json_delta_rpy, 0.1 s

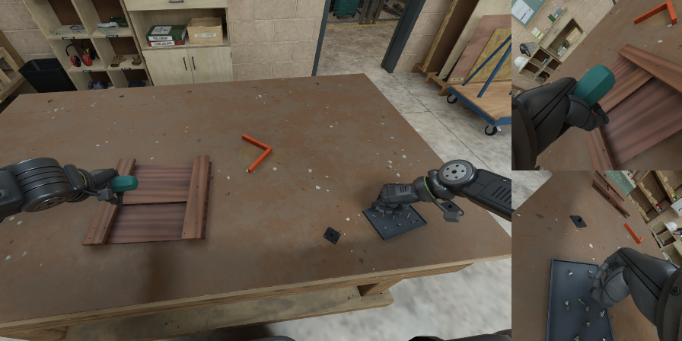R 425 -411 17, 0 0 -100, 41 91 0, 0, tips 15 34 89, 16 45 91, 6 37 55, -9 35 49, -18 34 45. L 490 282 123, -1 -2 -100, -100 7 1, 0, tips 14 -25 105, 17 -31 98, 5 -36 69, -9 -32 67, -19 -31 65. Base. Camera 131 -10 595, 65 -8 -76, -12 -99 0

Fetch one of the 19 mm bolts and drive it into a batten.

{"right": {"position": {"x": 0.0, "y": 0.0, "z": 0.9}}}
